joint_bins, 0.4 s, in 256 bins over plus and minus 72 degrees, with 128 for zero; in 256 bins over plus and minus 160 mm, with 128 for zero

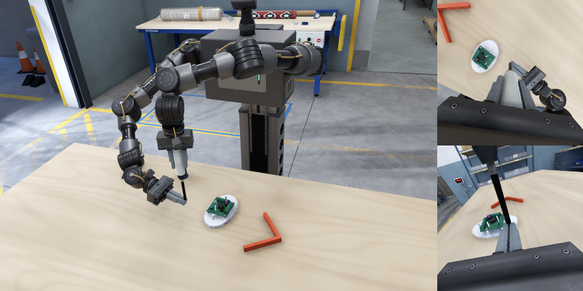R joints 63 30 -101 69 -4 44 -125, 579 -59 79, 0 97 -25, 100 0 -1, 2. L joints 109 -15 -118 57 -72 33 8, 579 -47 245, 0 0 -100, 42 -91 0, 30. Torso joints 734. Base. Camera 1323 507 865, -75 -40 -52, -43 90 -7

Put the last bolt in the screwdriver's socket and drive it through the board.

128 128 128 128 128 128 128 0 129 128 128 128 128 128 128 47 128 128 128 128
